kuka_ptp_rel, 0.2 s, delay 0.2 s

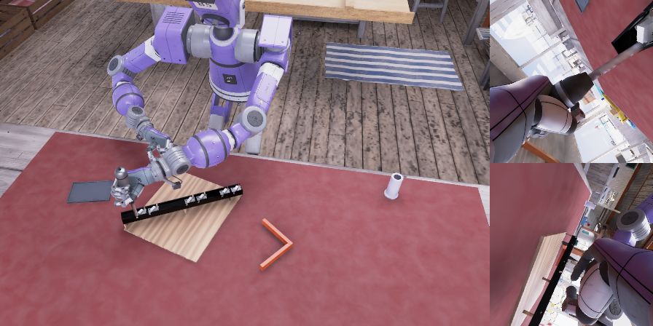R joints 21 59 -18 123 116 -18 -151, 467 -154 80, 93 26 -25, -27 96 0, 3, tips 17 34 106, 18 60 107, 7 43 74, -10 40 66. L joints 95 -3 -62 49 65 -9 -103, 759 -164 184, 98 -15 -10, 16 99 5, 0, tips 36 -63 103, 20 -36 70, 5 -35 69, -9 -32 63. Torso joints 357. Base. Camera 1408 366 1082, -70 -16 -70, -21 98 -1

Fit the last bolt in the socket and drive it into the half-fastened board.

R: PTP_REL {A1 0.11, A2 -0.03, A3 -0.06, A4 -0.09, A5 0.00, A6 -0.05, A7 0.03}
R: GRIP(2.5)
L: PTP_REL {A1 1.60, A2 0.10, A3 -4.41, A4 -1.69, A5 7.83, A6 2.44, A7 -3.66}
